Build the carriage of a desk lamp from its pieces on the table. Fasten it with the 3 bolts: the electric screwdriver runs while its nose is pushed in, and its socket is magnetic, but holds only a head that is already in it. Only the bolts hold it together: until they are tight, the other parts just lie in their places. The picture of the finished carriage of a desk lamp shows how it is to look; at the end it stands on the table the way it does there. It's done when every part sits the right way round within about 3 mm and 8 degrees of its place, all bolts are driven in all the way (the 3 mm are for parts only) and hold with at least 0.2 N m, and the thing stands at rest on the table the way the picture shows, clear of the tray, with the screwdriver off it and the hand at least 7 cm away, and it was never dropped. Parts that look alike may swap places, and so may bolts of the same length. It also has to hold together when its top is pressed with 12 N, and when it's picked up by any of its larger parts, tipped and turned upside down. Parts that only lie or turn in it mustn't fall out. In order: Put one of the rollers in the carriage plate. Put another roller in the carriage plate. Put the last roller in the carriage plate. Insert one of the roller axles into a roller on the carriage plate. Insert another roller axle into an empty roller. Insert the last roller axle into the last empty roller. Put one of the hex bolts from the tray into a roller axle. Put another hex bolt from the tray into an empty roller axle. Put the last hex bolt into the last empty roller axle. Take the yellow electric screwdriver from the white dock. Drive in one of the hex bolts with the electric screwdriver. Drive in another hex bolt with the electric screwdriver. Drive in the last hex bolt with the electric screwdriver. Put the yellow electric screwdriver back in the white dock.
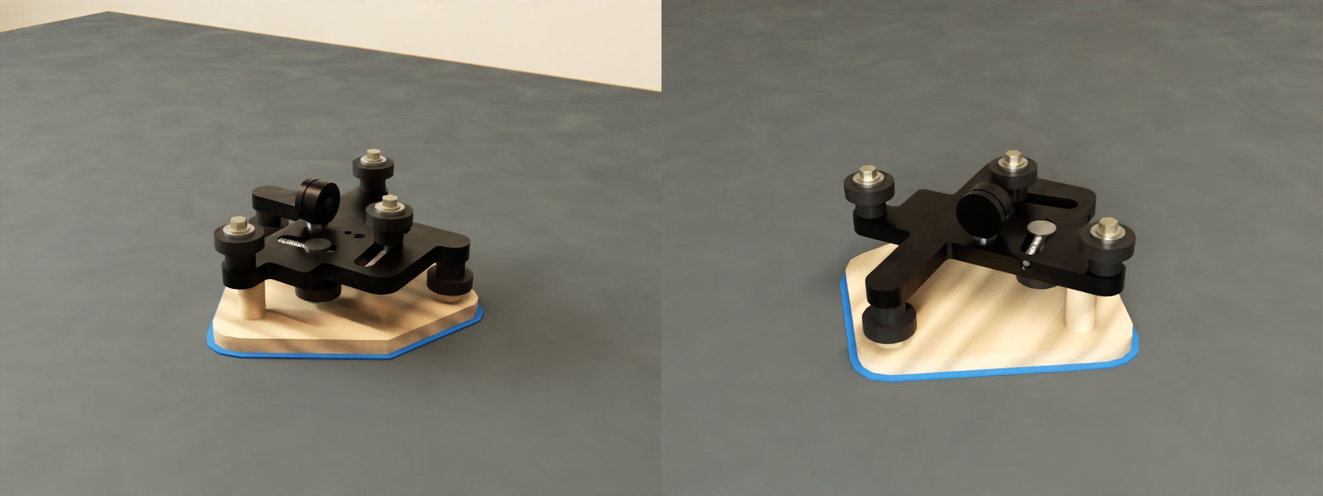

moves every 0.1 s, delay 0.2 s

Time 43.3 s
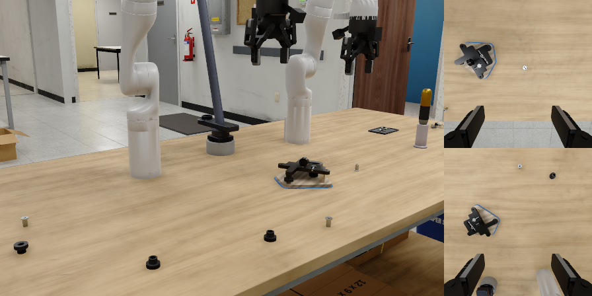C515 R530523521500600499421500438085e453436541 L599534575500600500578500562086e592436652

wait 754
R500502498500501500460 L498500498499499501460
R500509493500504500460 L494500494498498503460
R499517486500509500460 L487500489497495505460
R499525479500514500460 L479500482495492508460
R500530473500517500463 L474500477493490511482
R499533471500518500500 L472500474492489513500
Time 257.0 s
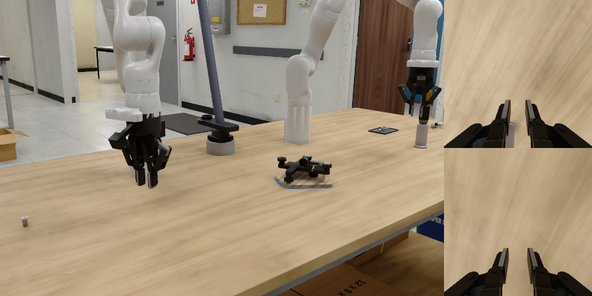C515 R455585487500600500416500554026e434441528 L659569612500600500407500537021e609441648

R445505491500515501500
R445506491500515500500
R444507492500515500500
R444506494499515501500
R444506496500515501500
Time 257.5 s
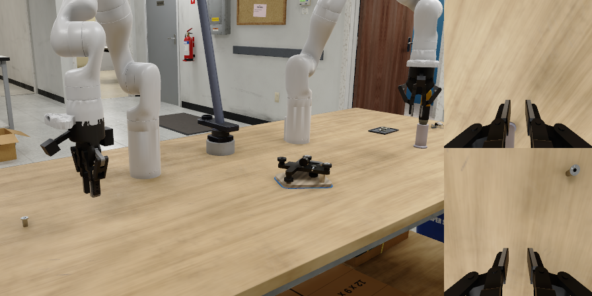C515 R425588481500600500434500575026e421444527 L659569612500600500407500537021e609441648

R445505496500514500500
R451506497500513500500
R460508498500510501500
R473510499500507501500
R484510500
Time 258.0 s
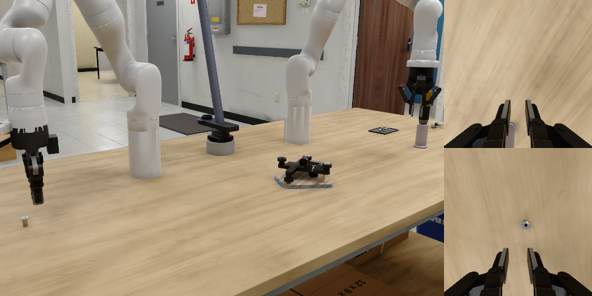C515 R397592479500600500456500590026e407448526 L659569612500600500407500537021e609441648

R492508500499502500500
R498507499
R500504499
hold
hold
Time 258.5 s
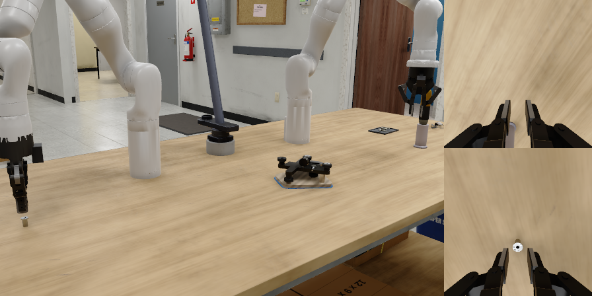C515 R391596478500600500461500592026e402452524 L659569612500600500407500537021e608441648

hold
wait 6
R500503500
R501508500
R501512501
R500511500
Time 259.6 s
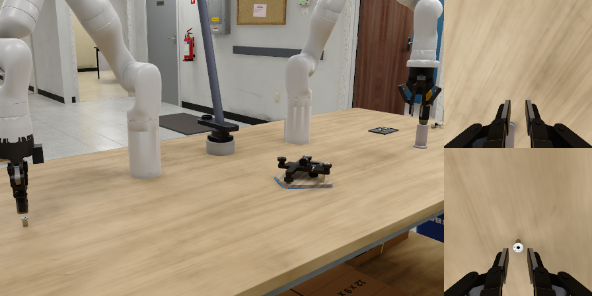C515 R391596478500600499461500592026e402452523 L659569612500600500407500537021e608441648

R500508501
R500505500
R500503500
hold
hold
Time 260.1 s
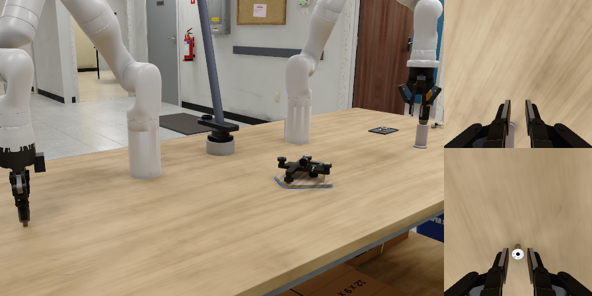C515 R391601478500600500461500592026e400455520 L659569612500600500407500537021e608441648

R500500500500500500474
hold
hold
hold
hold
hold
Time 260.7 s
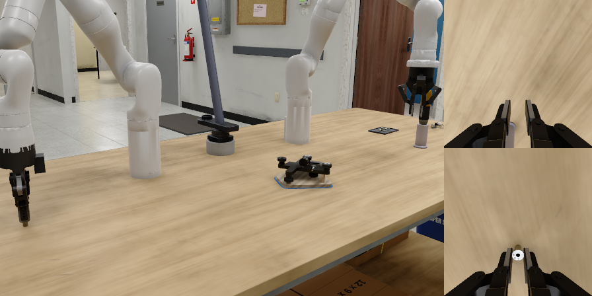C515 R391602478500600500461500592015e400455520 L659569612500600500407500537021e608441648

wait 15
R500496501
R500488501e508493505
R505483500500498501500
R517484501500494500500
R532488504501490500500
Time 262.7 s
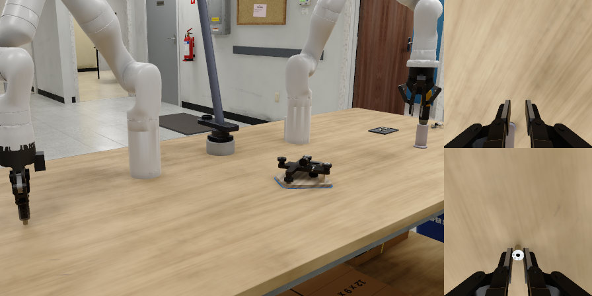C515 R391600479500600500461500592015e402453521 L659569612500600500407500537021e608441648

R543490505500486500500
R551492505500484500500
R554494505500483500500
R555495505500482500500
R555496506501482500500
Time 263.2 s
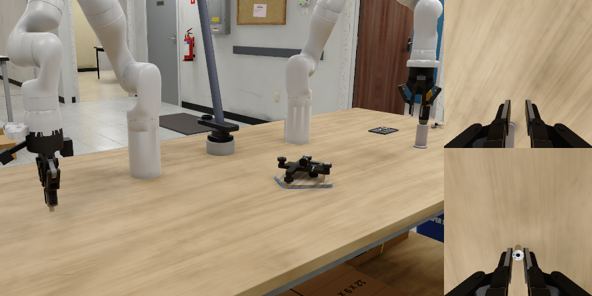C515 R409593481500600500443500582015e412447525 L659569612500600500407500537021e608441648

R555496508501482500500
R555496510500482500500
R555495510500481499500
R554496512500481499500
R553496515500481499500
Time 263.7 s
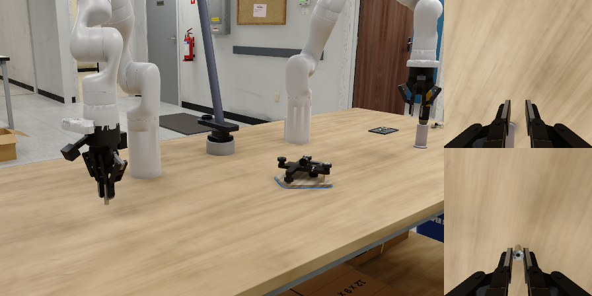C515 R439591485499600500419499559015e426444525 L659569612500600501407500537021e608441648

R553495518500481499500
R552494519500481500500
R550495521501481500500
R549495523501481500500
R548494525500481499500
